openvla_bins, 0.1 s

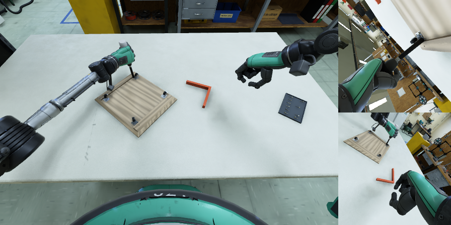R 270 -99 503, 0 55 83, -70 -59 39, 2, tips 17 35 106, 18 59 108, 7 44 74, -10 40 66, -21 39 60. L -213 -304 697, -26 -75 61, -96 14 -23, 0, tips 35 -63 103, 20 -37 68, 6 -36 69, -9 -32 64, -22 -31 61. Base. Head 0 52. Camera 562, 0 -55 -84

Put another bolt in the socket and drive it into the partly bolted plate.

128 128 128 128 128 128 6 128 128 128 128 128 128 128 128 128 128 128 128 128 128 128 128 128 128 128 128 128 0 128 128 128 128 128 128 128 128 128 128 128 128 128 128 128 128 128 128 128 128
